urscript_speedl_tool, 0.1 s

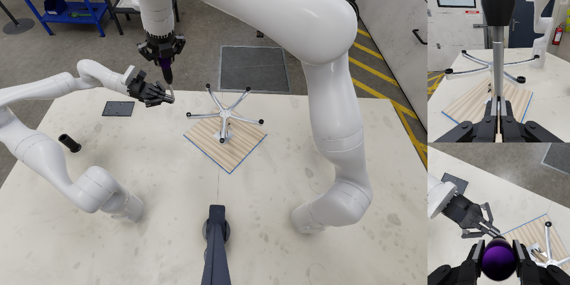R -156 407 546, -15 93 33, 93 2 38, 36. L -180 593 550, 95 21 -22, -22 0 -98, 2. Camera 1570, 0 86 51, 100 0 0

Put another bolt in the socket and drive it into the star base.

speedl(in_tool([0.000, 0.000, 0.000, 0.00, 0.00, 0.00]), a=5) # right
rq_move(175) # right
speedl(in_tool([0.001, 0.003, 0.003, 0.00, 0.00, 0.00]), a=5) # left
rq_move(255) # left
